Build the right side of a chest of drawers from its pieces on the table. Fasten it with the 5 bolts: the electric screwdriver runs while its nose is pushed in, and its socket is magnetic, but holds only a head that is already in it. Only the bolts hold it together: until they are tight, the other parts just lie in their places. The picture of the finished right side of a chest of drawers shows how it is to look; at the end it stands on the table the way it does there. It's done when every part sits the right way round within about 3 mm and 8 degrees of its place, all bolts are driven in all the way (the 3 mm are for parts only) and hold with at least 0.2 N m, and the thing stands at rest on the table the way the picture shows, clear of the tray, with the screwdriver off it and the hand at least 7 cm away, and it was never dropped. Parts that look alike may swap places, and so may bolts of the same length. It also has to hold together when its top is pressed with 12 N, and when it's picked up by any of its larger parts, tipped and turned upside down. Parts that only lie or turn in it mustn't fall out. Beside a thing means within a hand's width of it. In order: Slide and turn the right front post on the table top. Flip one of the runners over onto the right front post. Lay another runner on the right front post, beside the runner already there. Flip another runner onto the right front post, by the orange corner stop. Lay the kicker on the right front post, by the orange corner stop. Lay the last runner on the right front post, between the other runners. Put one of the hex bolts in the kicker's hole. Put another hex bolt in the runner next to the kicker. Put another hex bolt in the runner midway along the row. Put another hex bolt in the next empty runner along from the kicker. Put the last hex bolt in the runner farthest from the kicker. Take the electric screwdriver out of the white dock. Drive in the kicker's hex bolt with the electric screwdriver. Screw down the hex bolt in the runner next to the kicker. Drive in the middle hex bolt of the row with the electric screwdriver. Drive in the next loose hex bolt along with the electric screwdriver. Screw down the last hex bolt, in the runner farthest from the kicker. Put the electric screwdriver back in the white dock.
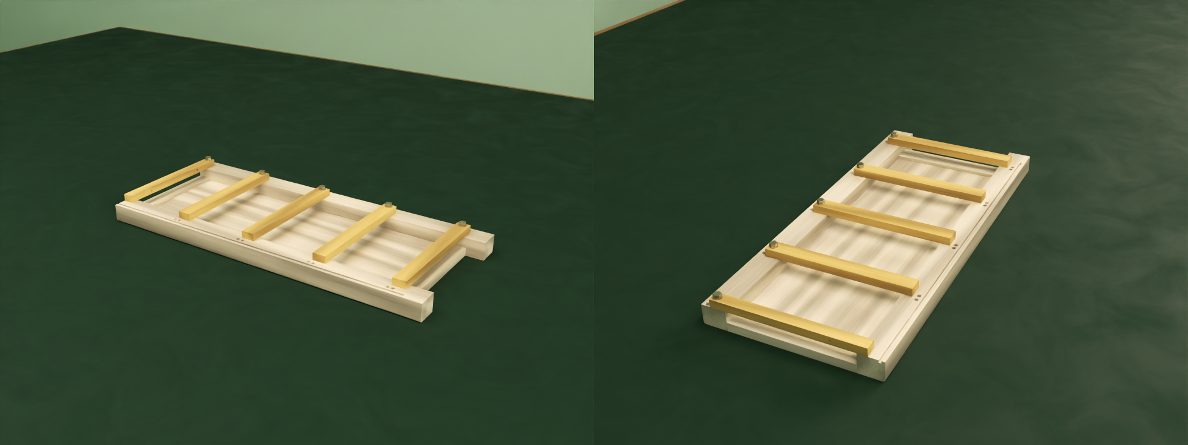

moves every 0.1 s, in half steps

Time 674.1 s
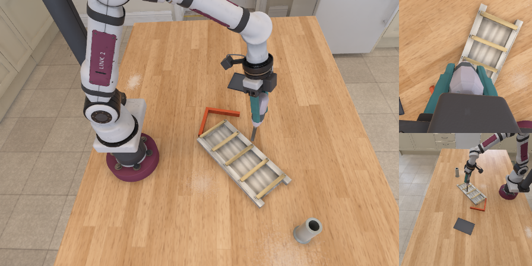C555 R536636356517598489439501421033

R502526500
R500528500
R498522500
hold
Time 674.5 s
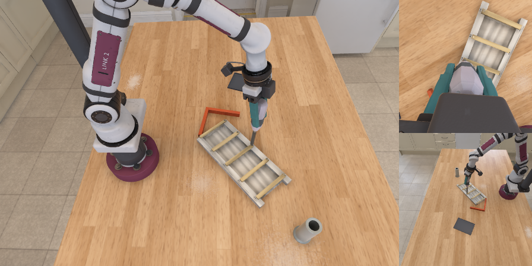C555 R536641356517598488439501421033

R500500500
hold
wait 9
R500500500
R502502498
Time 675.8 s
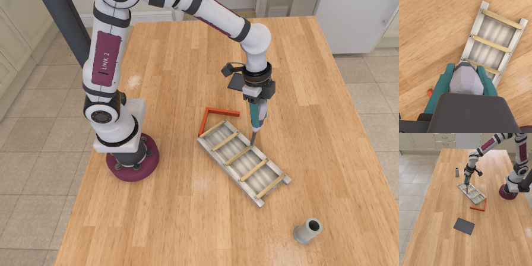C555 R536641356517598488439501421033

R502502498
R502502500
hold
R498500502
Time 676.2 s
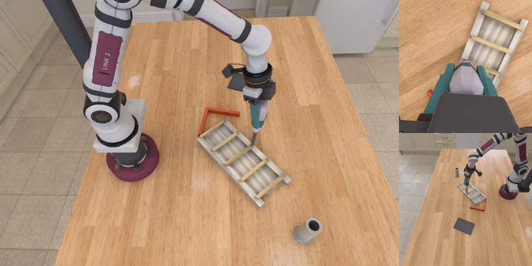C555 R536642356517598488439501421033

R498500502
R498502502
hold
hold
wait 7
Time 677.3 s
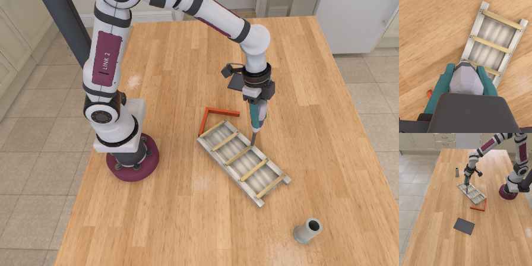C555 R536642356517598488439501421033

R500506500
hold
R498508502
R498508502
